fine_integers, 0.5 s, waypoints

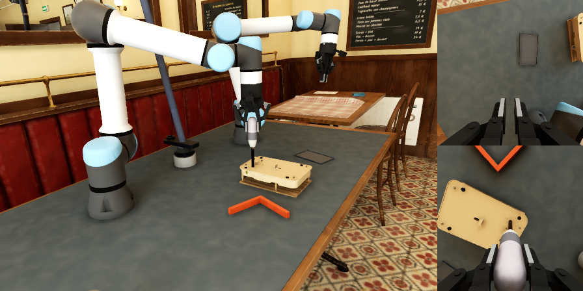R 368 -9 984, 0 -1 -100, -89 -45 1, 33. L 428 538 1092, -1 -26 -97, -29 -93 25, 11. Camera 913 -887 1257, -59 74 -32, 79 61 -6
36752,-876,98435,26692,-16441,18,3314,42793,53848,109207,28528,-4162,470,1113

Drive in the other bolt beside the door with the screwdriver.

36734,-890,97937,26722,-16465,26,2339,42798,53855,109206,28527,-4162,468,1113
